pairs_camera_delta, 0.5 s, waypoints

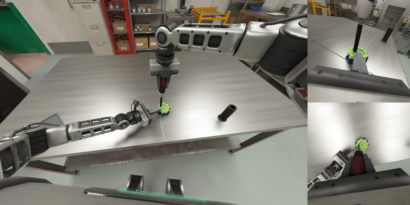R 41 -80 485, 0 65 76, 99 -8 7, 30. L 25 39 585, 85 -24 47, 50 66 -55, 0. Base. Head 5 50. Camera 519, 0 -64 -77

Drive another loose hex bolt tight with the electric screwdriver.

R: position x=+1 y=-2 z=-2 rotation rx=+0.0 ry=+0.0 rz=+0.0 grip=-11 | L: position x=+0 y=+0 z=+0 grip=+1 | base forward=+0 left=+0 turn_left=+0.0
